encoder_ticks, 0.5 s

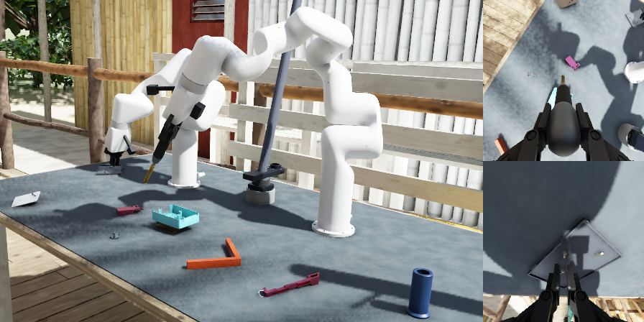R joints 0 -37 -88 157 -81 36 -112, 137 -675 49, 1 -26 -97, 100 5 0, 10. L joints 138 35 -118 125 62 69 -65, 415 -2 288, 7 -49 -87, -89 -42 16, 35. Camera 1287 1016 518, -74 -64 -22, -66 75 4
2043,1622,1052,3836,1122,2463,779,10,3624,2443,710,3474,2759,2835,1305,35

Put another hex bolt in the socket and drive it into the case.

2110,1640,977,3827,1064,2436,840,10,3625,2443,708,3474,2759,2836,1305,0
